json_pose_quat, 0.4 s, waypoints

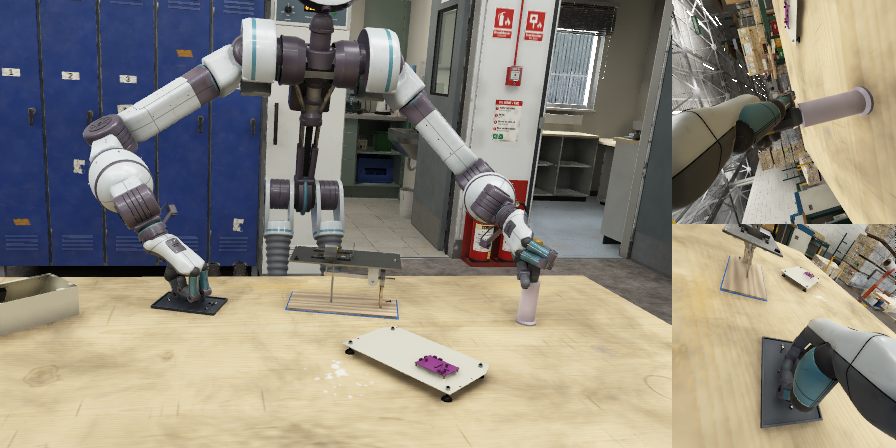R 628 -364 1, -9 8 -99, 68 73 0, 0, tips 24 49 133, 28 65 135, 9 54 83. L 791 466 143, 57 73 -38, -80 59 -7, 0, tips 84 -118 98, 32 -67 107, 7 -61 93. Base. Camera 1966 -313 532, -95 20 -24, 19 98 6
{"right": {"position": [0.628, -0.364, 0.001], "rotation": [0.057, -0.368, -0.928, -0.023], "gripper": 0.000, "thumb": [0.024, 0.049, 0.133], "index": [0.028, 0.065, 0.135], "middle": [0.009, 0.054, 0.083]}, "left": {"position": [0.791, 0.466, 0.143], "rotation": [0.509, -0.390, 0.734, 0.225], "gripper": 0.000, "thumb": [0.084, -0.118, 0.098], "index": [0.032, -0.067, 0.107], "middle": [0.007, -0.061, 0.093]}, "base": [0.000, 0.000, 0.000]}

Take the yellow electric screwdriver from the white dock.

{"right": {"thumb": [0.025, 0.052, 0.132], "index": [0.029, 0.062, 0.133]}, "left": {"position": [0.797, 0.467, 0.140], "rotation": [0.503, -0.390, 0.737, 0.226], "thumb": [0.083, -0.118, 0.099], "index": [0.032, -0.064, 0.102], "middle": [0.007, -0.060, 0.089]}}
